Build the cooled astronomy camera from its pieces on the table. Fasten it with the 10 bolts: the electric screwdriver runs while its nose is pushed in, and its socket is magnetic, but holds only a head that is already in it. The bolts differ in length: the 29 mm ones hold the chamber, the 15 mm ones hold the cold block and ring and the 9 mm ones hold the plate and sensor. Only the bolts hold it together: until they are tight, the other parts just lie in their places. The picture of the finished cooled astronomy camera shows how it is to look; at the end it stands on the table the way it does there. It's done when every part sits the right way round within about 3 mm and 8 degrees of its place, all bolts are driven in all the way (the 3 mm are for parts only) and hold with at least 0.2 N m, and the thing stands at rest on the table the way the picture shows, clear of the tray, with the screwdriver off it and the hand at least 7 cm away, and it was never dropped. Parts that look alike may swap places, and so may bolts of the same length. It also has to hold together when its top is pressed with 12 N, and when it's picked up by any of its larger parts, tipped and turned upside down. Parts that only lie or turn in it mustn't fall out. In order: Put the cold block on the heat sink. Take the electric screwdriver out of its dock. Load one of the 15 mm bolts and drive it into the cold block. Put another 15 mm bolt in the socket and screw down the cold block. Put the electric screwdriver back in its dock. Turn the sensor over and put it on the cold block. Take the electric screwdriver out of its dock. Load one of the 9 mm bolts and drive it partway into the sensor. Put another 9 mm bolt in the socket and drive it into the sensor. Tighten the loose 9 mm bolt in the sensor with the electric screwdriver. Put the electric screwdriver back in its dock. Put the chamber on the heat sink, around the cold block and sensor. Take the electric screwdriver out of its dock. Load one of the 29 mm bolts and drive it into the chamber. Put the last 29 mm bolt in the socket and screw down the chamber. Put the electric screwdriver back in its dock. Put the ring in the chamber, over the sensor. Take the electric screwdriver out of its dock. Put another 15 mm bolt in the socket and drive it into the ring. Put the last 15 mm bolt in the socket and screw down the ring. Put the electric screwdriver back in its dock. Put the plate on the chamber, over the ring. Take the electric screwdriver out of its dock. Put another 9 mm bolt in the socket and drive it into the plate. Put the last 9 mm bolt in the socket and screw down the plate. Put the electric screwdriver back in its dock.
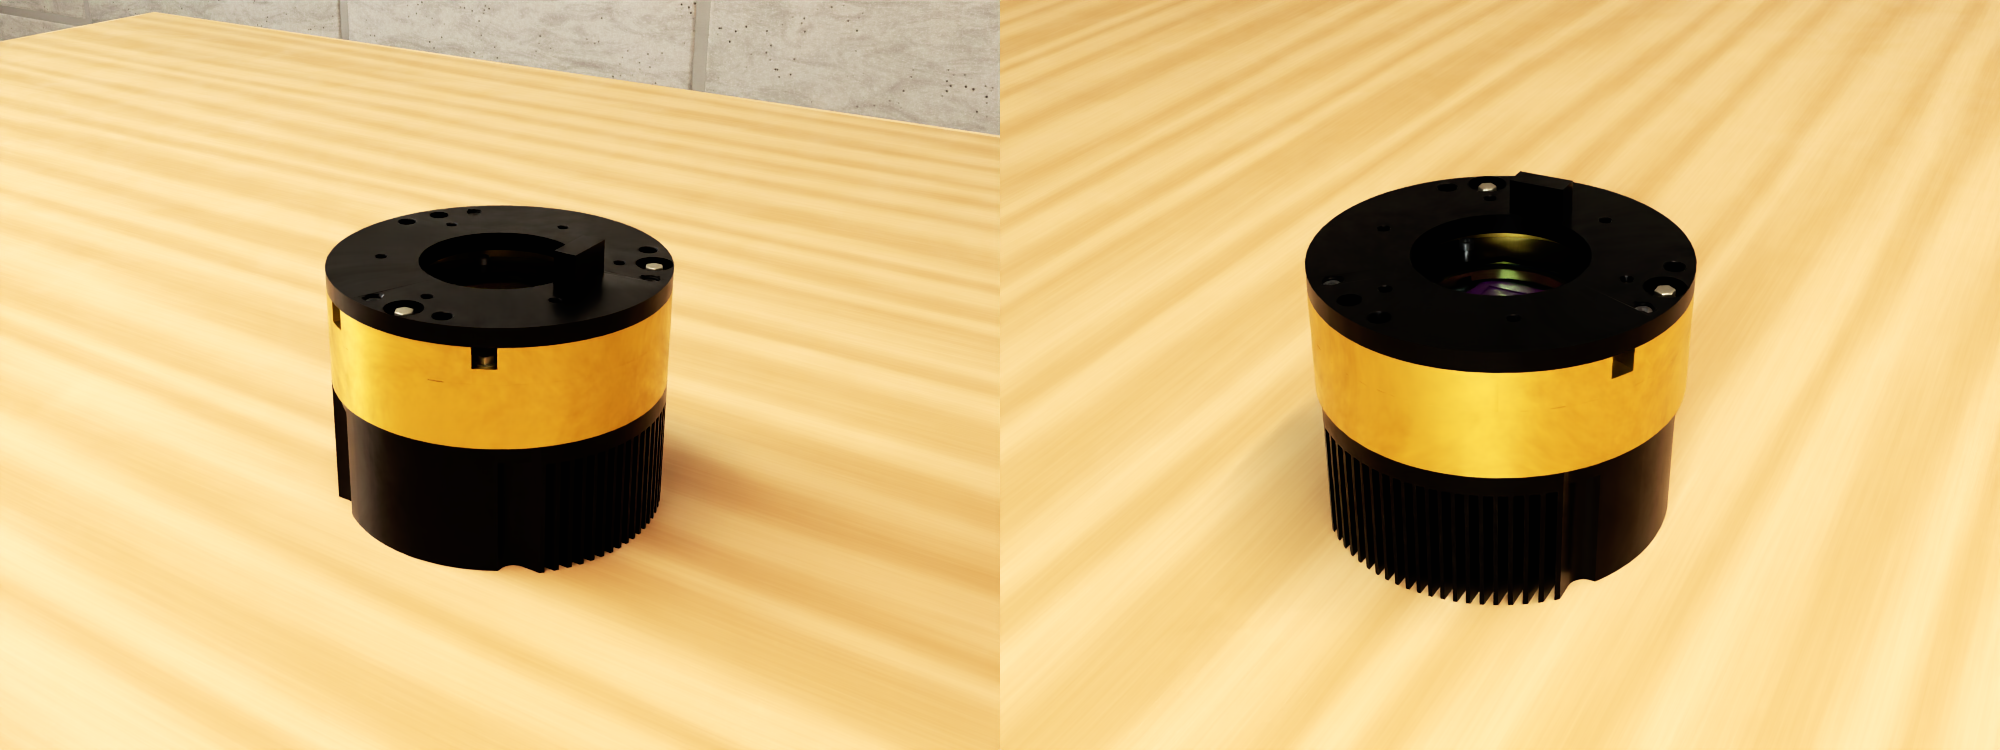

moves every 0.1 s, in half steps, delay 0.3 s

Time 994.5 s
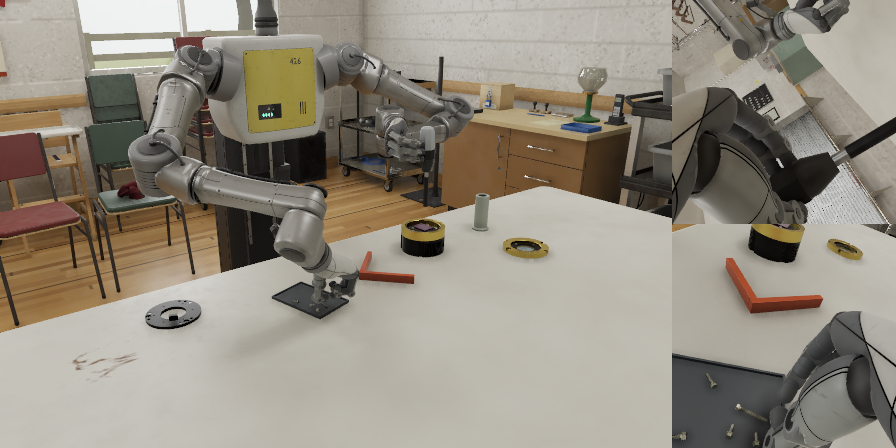C520 R493642513484595525583499556000t518540623i519562624m507547580r489544571e407569522 L551577572570510429571497570027t515471634i525428635m507428635r489428631e589575690

R488518510 Lt496470490
R493514505 Lt497470490
R498510502 Lt497470490
L498496502t497470489
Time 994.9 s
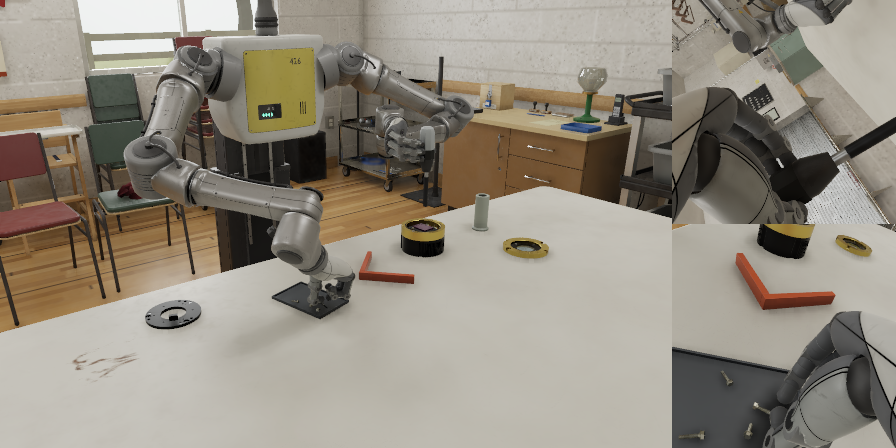C520 R490645516483595524583500556000t518540623i519562624m507547580r489544571e405571523 L551577572570510429571497570027t515471634i525428635m507428635r489428631e589575690

Lt497470489m499508497
Lt497470489
R498498502 Lt497470489
Lt497470490
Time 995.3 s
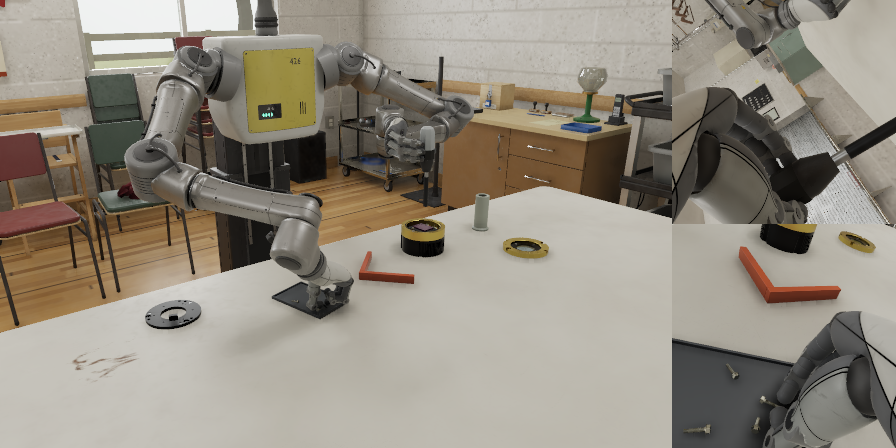C520 R490648516483595524583500556000t518540623i519562624m507547580r489544571e405572523 L551577572570510429571497570027t515471634i525428635m507428635r489428631e589575690

Lt497470490
Lt497470490
R500500502 Lt497470489
Lt497470489
R498500502 Lt497470489
